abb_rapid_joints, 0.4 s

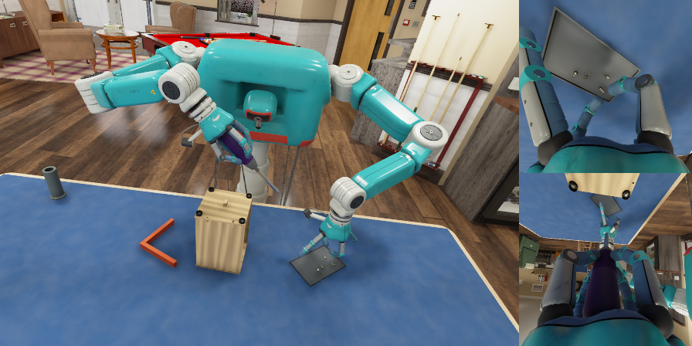R joints 71 44 -49 107 97 -65 -68, 437 -16 344, 3 70 -71, -77 47 44, 25, tips 0 -19 123, 18 0 123, 0 19 122, -19 0 123. L joints 58 56 -78 101 -107 71 -93, 426 265 51, -1 0 -100, -89 -46 0, 14, tips 0 14 111, 96 0 109, 0 -14 111, -96 0 109. Torso joints 478. Base. Camera 1038 39 695, -83 -1 -55, -9 99 11
T_ROB_R: MoveAbsJ [70.9,44.3,-48.7,106.6,97.5,-65.0,-67.6], vmax, fine, tool0;
T_ROB_R: g_MoveTo 25.0;
T_ROB_R: Set_thumb [0.0,-19.4,122.6];
T_ROB_R: Set_index [18.4,0.0,123.0];
T_ROB_R: Set_middle [0.0,18.9,122.1];
T_ROB_R: Set_ring [-19.1,0.0,123.2];
T_ROB_L: MoveAbsJ [58.3,55.8,-77.9,101.5,-107.4,71.4,-93.4], vmax, fine, tool0;
T_ROB_L: g_MoveTo 14.0;
T_ROB_L: Set_thumb [0.0,13.7,110.9];
T_ROB_L: Set_index [96.1,0.0,108.6];
T_ROB_L: Set_middle [0.0,-13.7,111.2];
T_ROB_L: Set_ring [-96.0,0.0,108.7];
Set_torso [477.6];
Set_base [0.0,0.0,0.0];

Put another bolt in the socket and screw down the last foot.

T_ROB_R: MoveAbsJ [70.9,44.4,-48.6,106.6,97.5,-65.1,-67.6], vmax, fine, tool0;
T_ROB_R: g_MoveTo 10.1;
T_ROB_R: Set_thumb [0.0,0.7,111.6];
T_ROB_R: Set_index [-10.6,-1.0,105.0];
T_ROB_R: Set_middle [-1.0,-8.1,106.1];
T_ROB_R: Set_ring [10.9,-1.0,104.2];
T_ROB_L: MoveAbsJ [55.8,53.3,-78.7,98.3,-110.2,68.9,-90.3], vmax, fine, tool0;
T_ROB_L: g_MoveTo 11.1;
T_ROB_L: Set_thumb [0.0,12.4,110.7];
T_ROB_L: Set_index [96.1,0.0,107.6];
T_ROB_L: Set_middle [0.0,-12.3,111.0];
T_ROB_L: Set_ring [-97.0,0.0,108.7];
